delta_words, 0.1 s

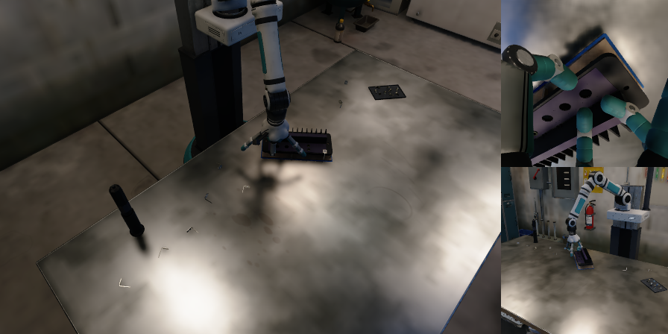R 80 912 877, 1 99 13, 14 -13 98, 35, tips 0 -25 132, 112 -36 129, 15 21 133, -15 21 133, -113 -36 129. Base. Camera 973, -1 76 65, 100 1 0

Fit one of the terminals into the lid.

R right 5 up 3 ccw 3 open 1t500500500i500500500m500500500r500500500l500500500
